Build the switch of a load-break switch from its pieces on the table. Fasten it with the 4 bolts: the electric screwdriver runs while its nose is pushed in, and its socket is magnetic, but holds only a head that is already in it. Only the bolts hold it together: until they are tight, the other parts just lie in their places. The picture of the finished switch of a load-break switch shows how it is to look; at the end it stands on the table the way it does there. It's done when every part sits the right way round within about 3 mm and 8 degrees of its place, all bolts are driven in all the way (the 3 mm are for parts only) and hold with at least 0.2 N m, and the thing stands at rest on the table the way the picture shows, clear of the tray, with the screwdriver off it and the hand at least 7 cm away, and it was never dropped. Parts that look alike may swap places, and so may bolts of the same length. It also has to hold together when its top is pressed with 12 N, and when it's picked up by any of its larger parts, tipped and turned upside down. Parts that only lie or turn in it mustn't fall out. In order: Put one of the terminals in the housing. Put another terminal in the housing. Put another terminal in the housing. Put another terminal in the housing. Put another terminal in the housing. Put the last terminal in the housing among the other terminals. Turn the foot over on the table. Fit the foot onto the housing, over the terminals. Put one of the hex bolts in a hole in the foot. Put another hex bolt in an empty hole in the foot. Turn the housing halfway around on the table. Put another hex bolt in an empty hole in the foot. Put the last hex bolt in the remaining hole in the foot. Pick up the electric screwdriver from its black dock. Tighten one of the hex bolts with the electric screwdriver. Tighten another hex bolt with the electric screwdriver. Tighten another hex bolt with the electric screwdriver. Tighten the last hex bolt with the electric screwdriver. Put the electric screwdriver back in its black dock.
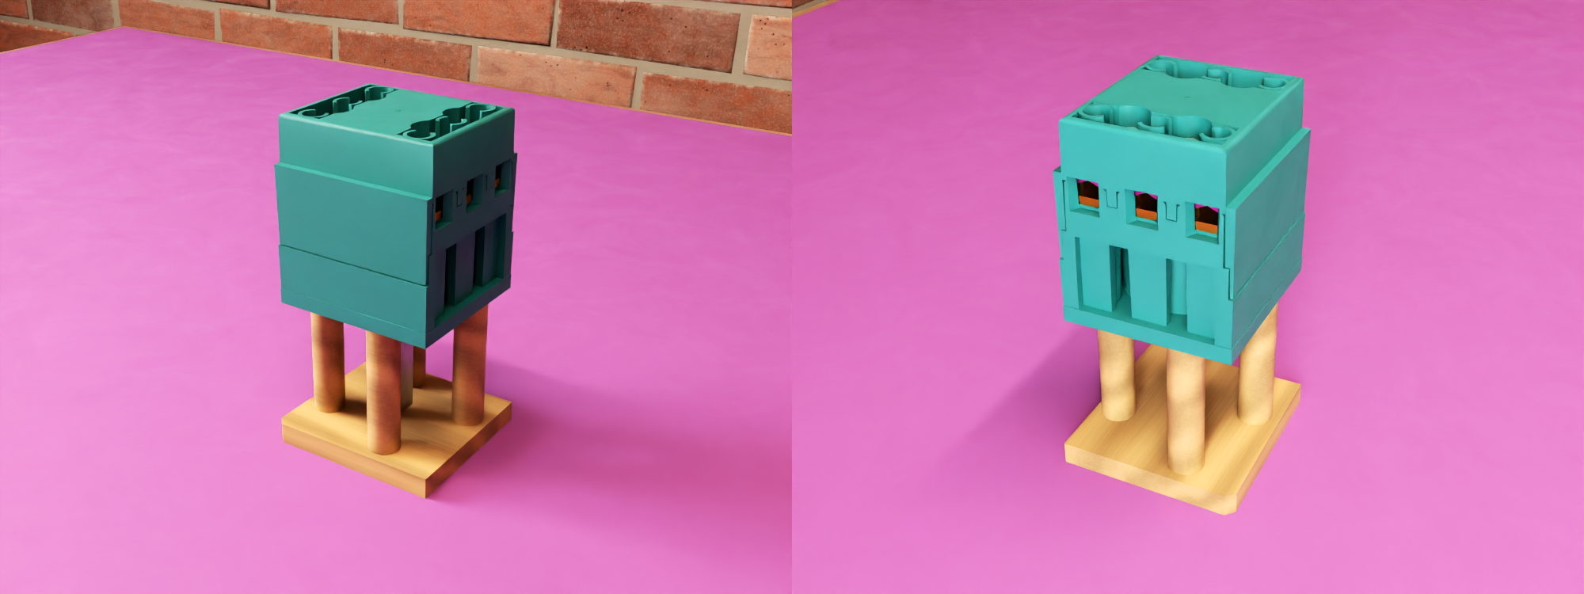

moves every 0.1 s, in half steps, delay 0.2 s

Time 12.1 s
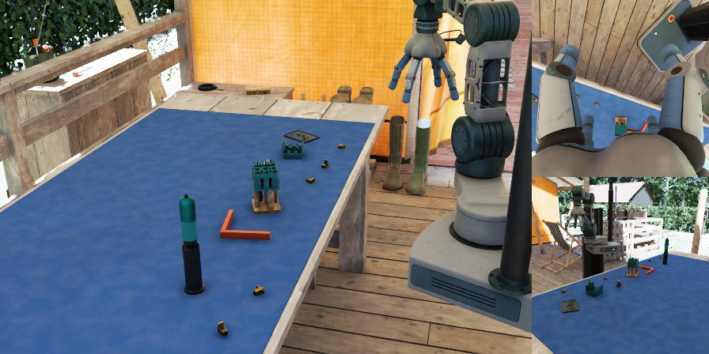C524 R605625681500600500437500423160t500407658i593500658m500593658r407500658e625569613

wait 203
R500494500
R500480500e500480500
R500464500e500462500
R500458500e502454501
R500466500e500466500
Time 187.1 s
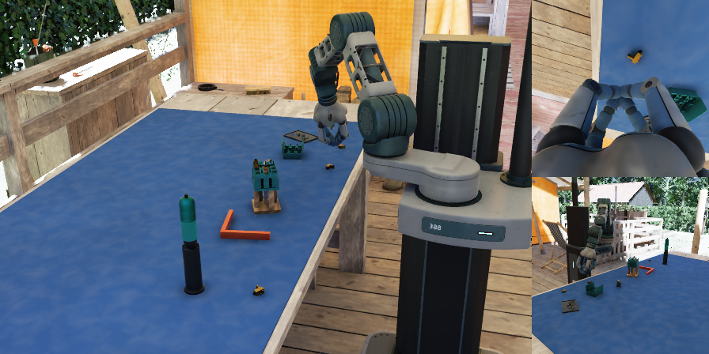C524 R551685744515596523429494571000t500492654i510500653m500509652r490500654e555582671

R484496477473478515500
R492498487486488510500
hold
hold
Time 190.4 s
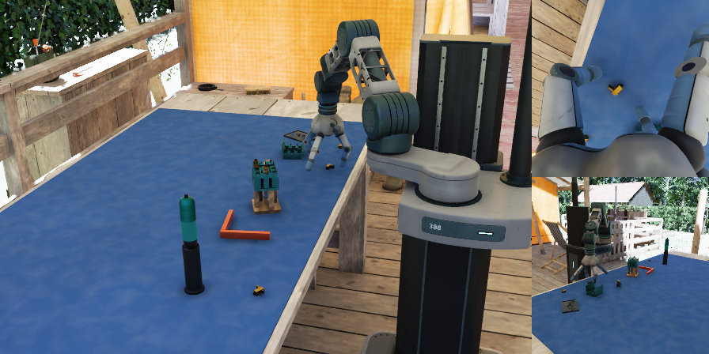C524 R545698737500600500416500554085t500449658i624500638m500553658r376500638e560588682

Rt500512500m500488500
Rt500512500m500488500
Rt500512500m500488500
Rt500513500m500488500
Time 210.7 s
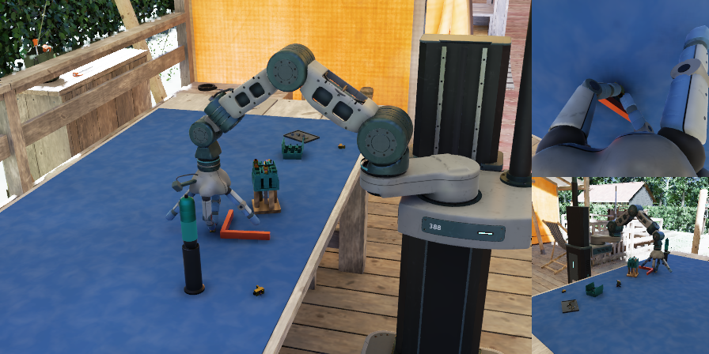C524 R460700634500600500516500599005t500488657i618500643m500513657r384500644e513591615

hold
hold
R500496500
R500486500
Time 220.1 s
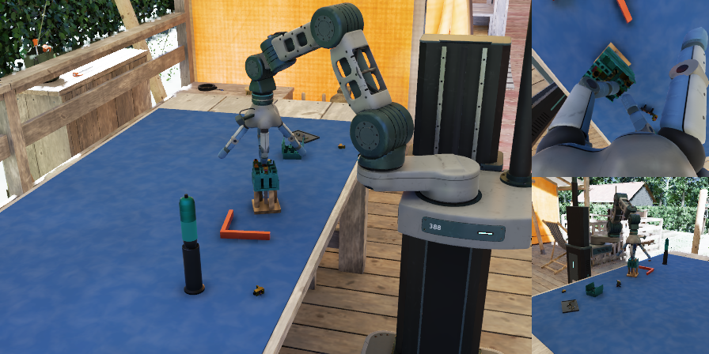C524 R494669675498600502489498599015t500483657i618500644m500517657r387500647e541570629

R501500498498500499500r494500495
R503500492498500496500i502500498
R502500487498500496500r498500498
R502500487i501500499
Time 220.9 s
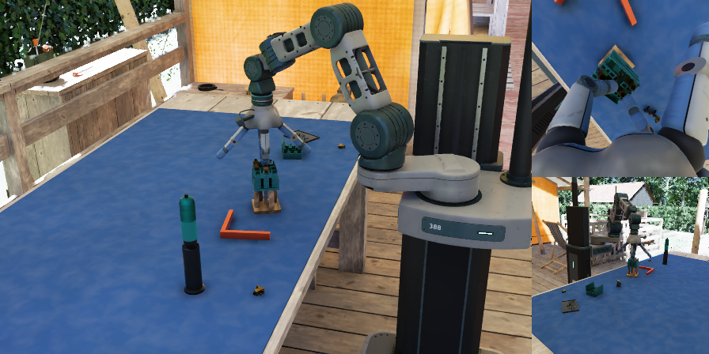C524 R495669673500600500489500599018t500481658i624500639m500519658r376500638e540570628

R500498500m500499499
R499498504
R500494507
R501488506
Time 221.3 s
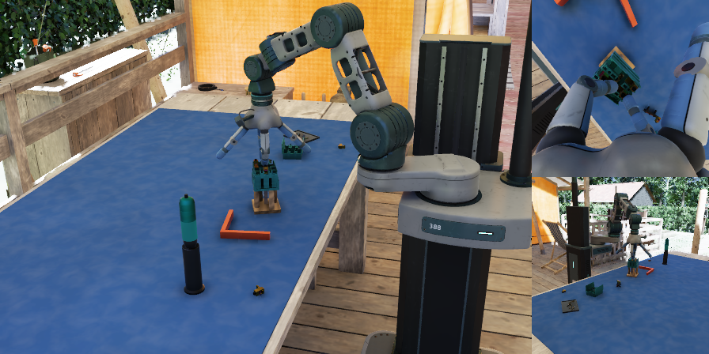C524 R495668672500600501489499599019t500481658i624500638m500519658r376500638e541570627

R503480507
R505472511
R508470520
R510472524
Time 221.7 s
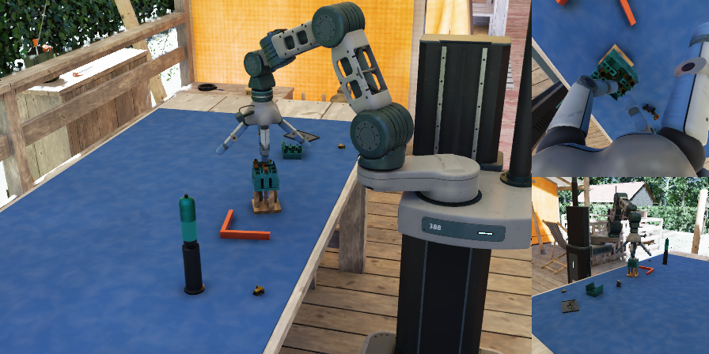C524 R495665674500600501489499599018t500481658i624500638m500518657r376500638e541569628

R508480520
R505490511
hold
hold
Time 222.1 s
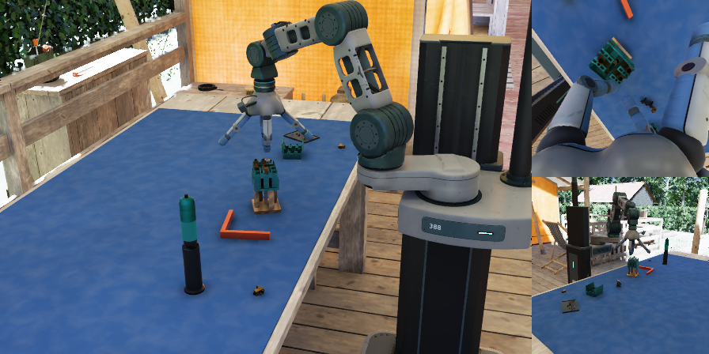C524 R497660678500600500489500599018t500481658i624500638m500518657r376500638e543568629

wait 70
Rt500489504i496500503m500511504r504500504
Rt500465507i487500510m500535507r514500510
Rt500445504i477500516m500559504r524500516
Rt500444498i475500516m500563497r526500516
Rt500458493i481500510m500546493r519500510
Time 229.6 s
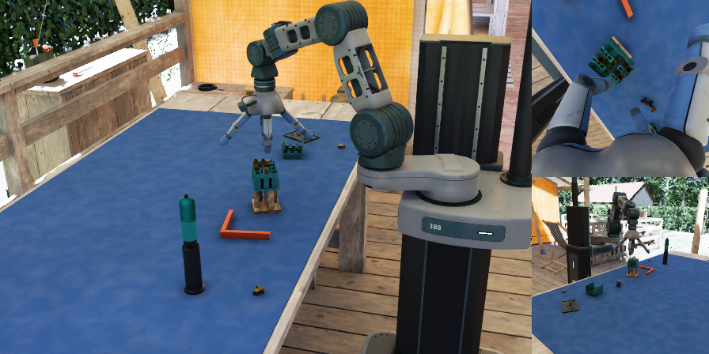C524 R497660678500600500489500599042t500468662i619500642m500529661r380500642e543568629

Ri489500505
hold
hold
hold
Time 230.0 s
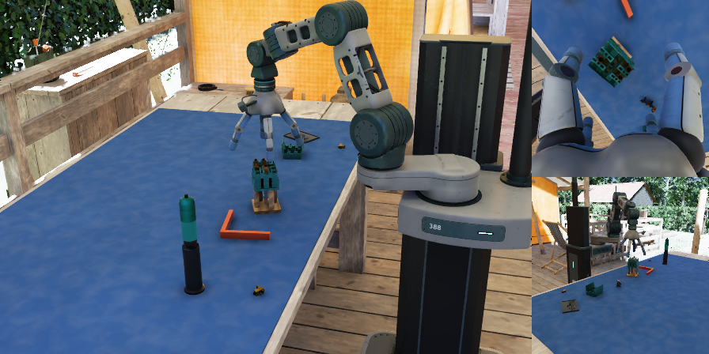C524 R497660678500600500489500599160t500409659i595500657m500590659r405500657e543568629

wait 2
R501494498t500508500i491500500m500492500r509500500
R499474497t500512500i488500500m500488500r513500500
R500462486i489500500m500488500r512500500
R501472452t500510499i489500499m500489499r511500499
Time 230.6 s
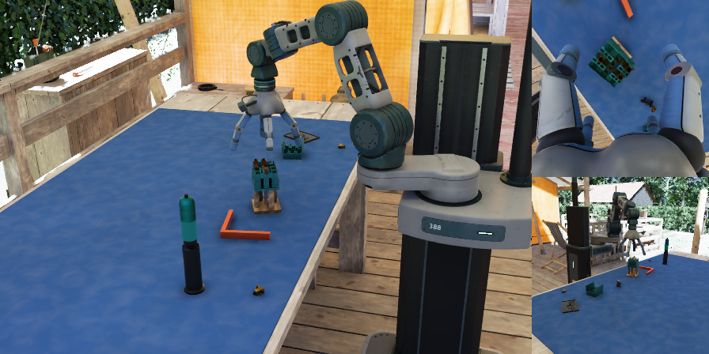C524 R497660678500600500489500599160t500409658i592500658m500592658r408500658e543568629

R502490419t500510500i489500500m500489500r512500500e522480450
R502498397t500511500i489500500m500489500r512500500
R501498395498500499500t500511500i488500500m500488500r513500500
R499498391t500511500i489500500m500488500r512500500
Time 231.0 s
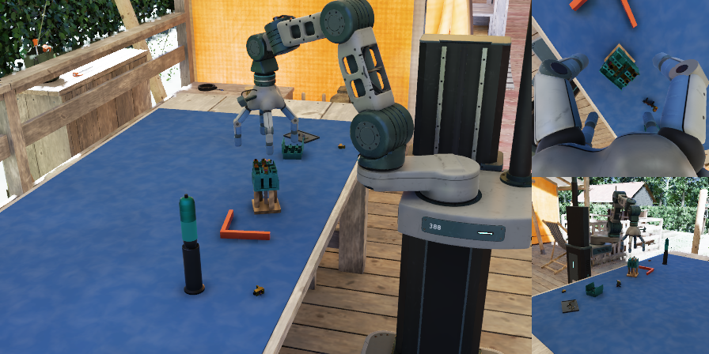C524 R497655669500600501489499599134t500424658i577500658m500577657r424500657e547565622

R499500391t500511500i489500500m500488500r512500500
R503500391t500511500i489500500m500488500r512500500
R505498392t500511500i488500500m500488500r512500500
R505498392t500512500i488500500m500488500r512500500
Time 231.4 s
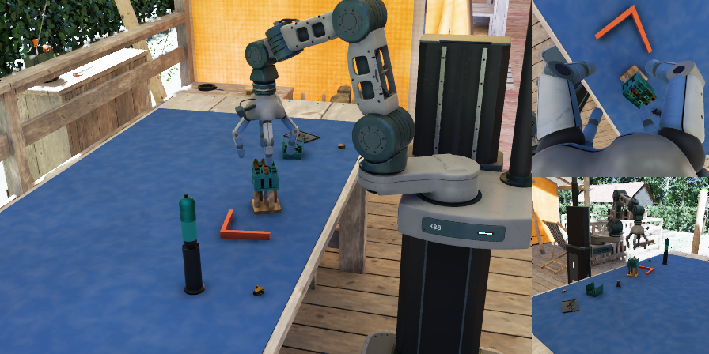C524 R497655646500600500489500599106t500438658i564500658m500563658r439500657e552562608

R501498395t500512500i488500500m500488500r512500500
R498498395t500513500i488500500m500488500r512500500
R494496397t500513500i488500500m500488500r512500500
R494496397t500513500i487500500m500487500r512500500
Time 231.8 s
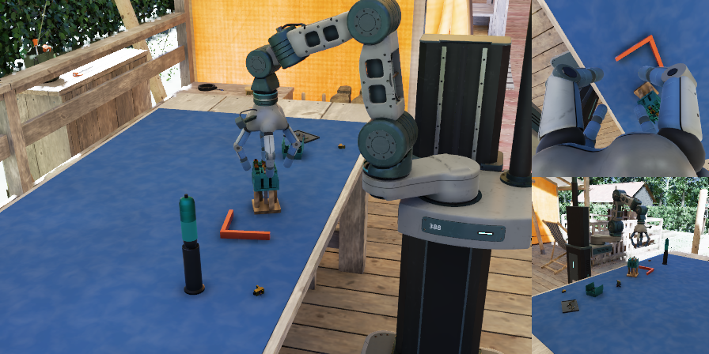C524 R498654624500600500489500599078t500452658i550500658m500549658r452500658e558561596

R494498397t500513500i487500500m500487500r512500500
R497500397t500513500i487500500m500487500r512500500
R497502397t500513500i487500500m500487500r512500500
R499502393t500513500i487500500m500487500r513500500
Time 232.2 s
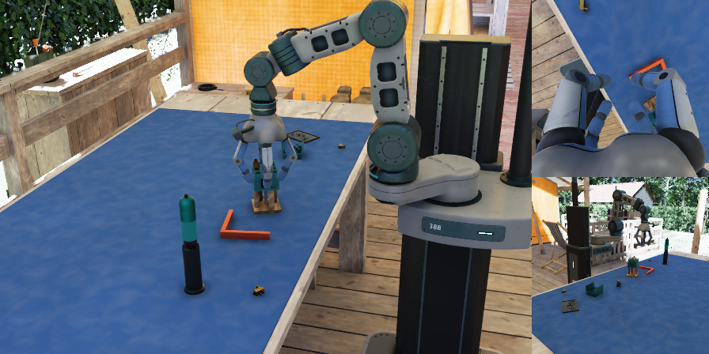C524 R497654603500600500489500599047t500468658i536500658m500534658r467500658e561561587

R502504390t500507500i487500500m500487500r513500500
R503504391t500506499i494500499m500494499r506500499
R501514402i493500499m500494499r505500499
R497544423t500505498i495500498m500495498r505500498
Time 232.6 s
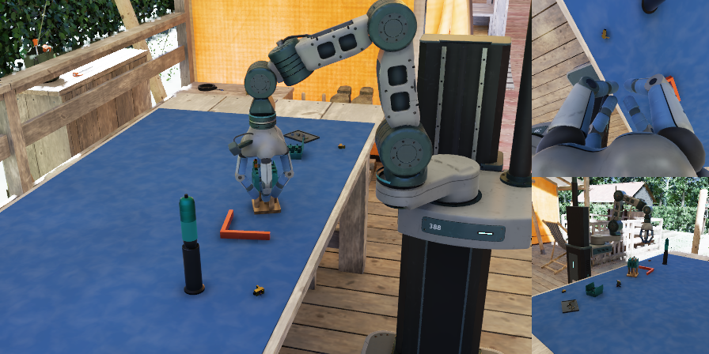C524 R497654581500600500489500599017t500483658i521500658m500519658r481500658e563561579

R496572445t500509496i488500494m500488494r512500494
R497582472t500513493i481500489m500481489r519500489
R501574491i484500490
R503556502t500508496i487500493m500487493r513500493
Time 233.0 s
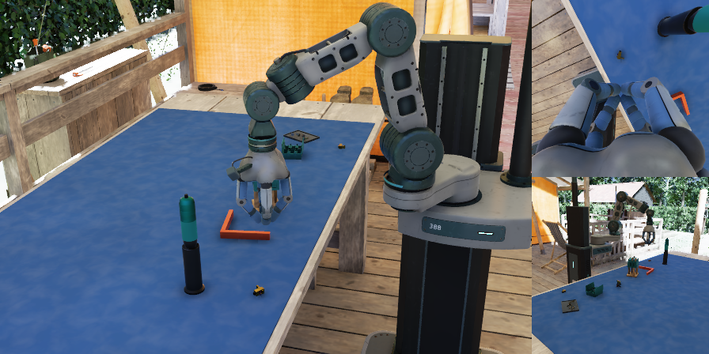C524 R496663564500600500489500599004t500489656i513500656m500512656r488500656e559563573

R503538502t500507496i489500493m500489493r512500493
R502518501i489500494m500489494r512500494
Rt500506496i490500494m500490494r511500494
Rt500506497i490500495m500490495
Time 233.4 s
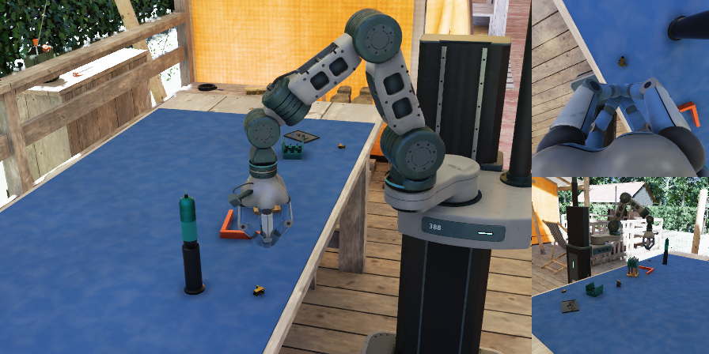C524 R497675563500600500489500599000t500490655i511500655m500510655r489500655e552565571

hold
Rt500507496i489500493m500489493r512500493
Ri489500493m500489493
Rt500507496i490500494m500490494r511500494
hold
Rt500507496i488500494m500488494r513500493
Rt500508496i488500493m500488493
hold
Rt500507496i489500493m500489493r512500493
Ri489500494m500489494
Rt500506497i490500495m500490495r511500494
hold
Rm500490494
Rt500496502i502500502m500504502r497500502
hold
Ri502500502m500503502
hold
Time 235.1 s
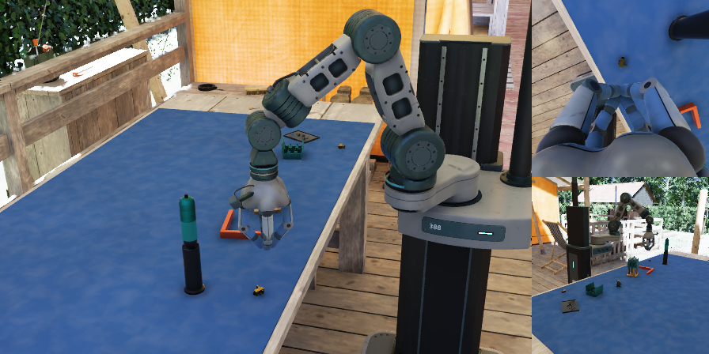C524 R497676563500600500489500599002t500489656i512500656m500511655r489500656e552565571

hold
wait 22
R503504507508500496500
R508512520522498486500
R516522537541494472500
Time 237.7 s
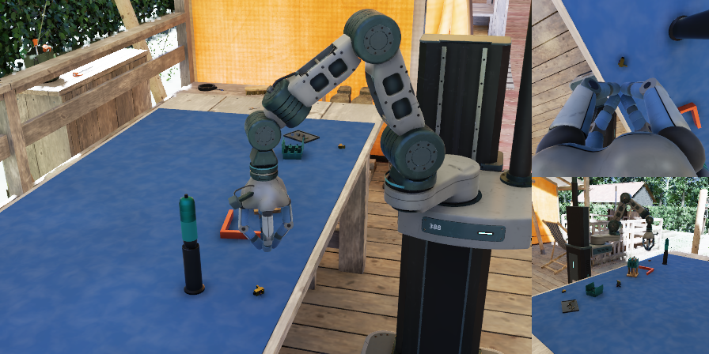C524 R497676563500600500489500599008t500486657i514500658m500514657r487500657e552565571

R522532556558492460500
R527536567571490452500
R528536569572492450500
R527538564567492451500
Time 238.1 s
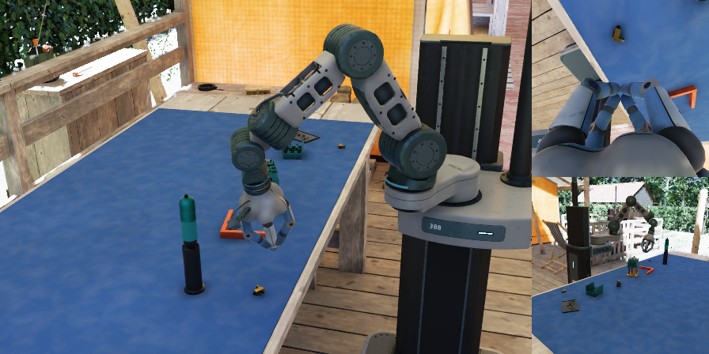C524 R501680573521593531482472594008t500486657i514500658m500514657r487500657e542571564

R524552550552494463500
R518564531537496474500
R510560514521498487500
R504550505
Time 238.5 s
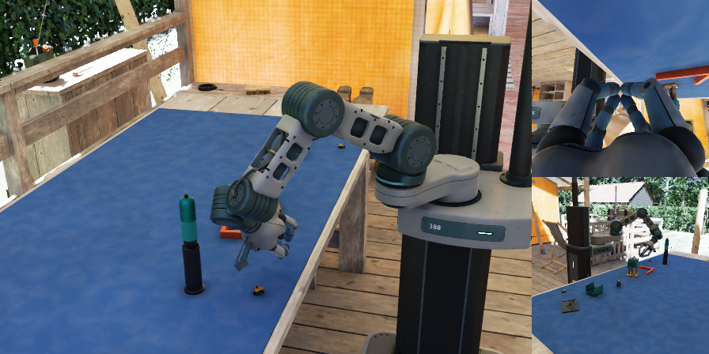C524 R506689586542563565465445576008t500486657i514500658m500514657r487500657e522596551

R502538501
R501530498
R500518500
R500508500
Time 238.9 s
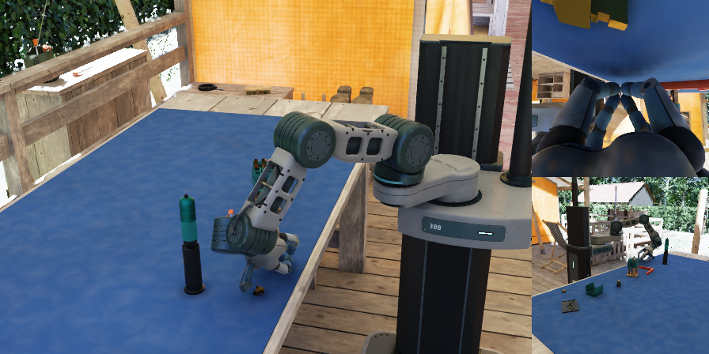C524 R507698587544557569463442572008t500486657i514500658m500514657r487500657e517610547

hold
hold
hold
hold
hold
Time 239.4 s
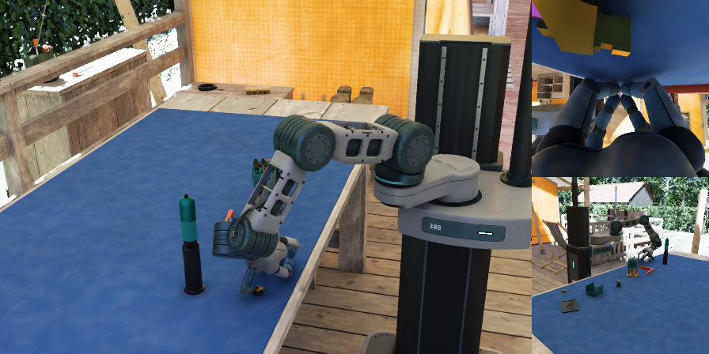C524 R507700587544557569463442572008t500486657i514500658m500514657r487500657e517612547

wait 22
R500496500
R500478500
R498458496497498501500
R491440482483496503500
R483436464466490508500
